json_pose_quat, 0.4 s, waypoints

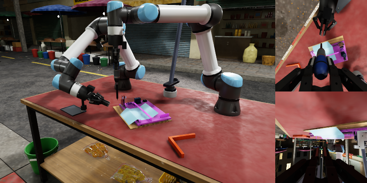R 580 -112 101, -45 79 -41, -86 -51 -2, 10. L 543 -52 310, 1 -1 -100, -77 -64 0, 29. Camera 1262 600 482, -77 -55 -31, -58 81 0
{"right": {"position": [0.580, -0.112, 0.101], "rotation": [0.279, -0.731, 0.411, 0.468], "gripper": 0.010}, "left": {"position": [0.543, -0.052, 0.310], "rotation": [0.001, 0.905, -0.426, 0.005], "gripper": 0.029}}

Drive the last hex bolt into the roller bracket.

{"right": {"position": [0.590, -0.139, 0.114], "rotation": [0.320, -0.826, 0.259, 0.385]}, "left": {"position": [0.492, 0.024, 0.309], "rotation": [-0.003, 0.921, -0.390, 0.005], "gripper": 0.000}}
